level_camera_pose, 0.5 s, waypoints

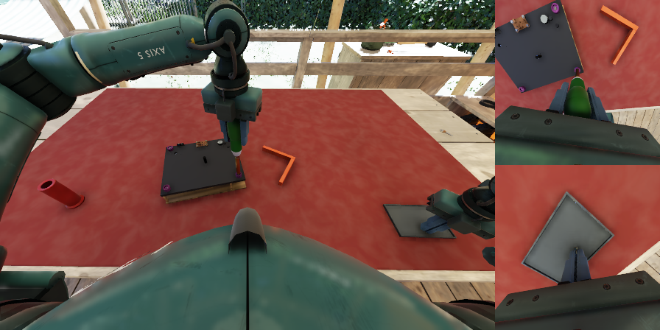R 500 459 161, 0 100 0, 77 0 -64, 2. L -29 267 312, 1 100 0, 95 -1 -33, 34. Base. Head 0 50. Camera 475, 0 77 64, 100 0 0
R625615290500600500577500436002 L493567328501600500595499467034 B500500500 E500500

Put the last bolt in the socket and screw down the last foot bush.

R608601297486599500594513470000 L497552329549587500584453473001
